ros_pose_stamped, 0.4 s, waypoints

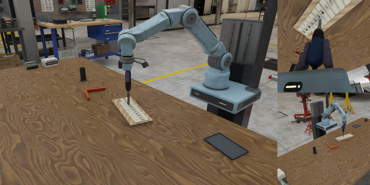R 667 -132 178, 0 0 -100, 71 71 0, 28. Base. Camera 1269 695 551, -58 -71 -40, -78 63 0
pose: {position: {x: 0.6670, y: -0.1324, z: 0.1778}, orientation: {x: -0.384, y: -0.923, z: -0.001, w: 0.000}}
gripper: {position: 0.0283}
base: {forward: 0.0000, left: 0.0000, turn_left: 0.000}

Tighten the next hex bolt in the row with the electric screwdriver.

pose: {position: {x: 0.6619, y: -0.1305, z: 0.1741}, orientation: {x: -0.384, y: -0.923, z: -0.001, w: 0.001}}
gripper: {position: 0.0000}
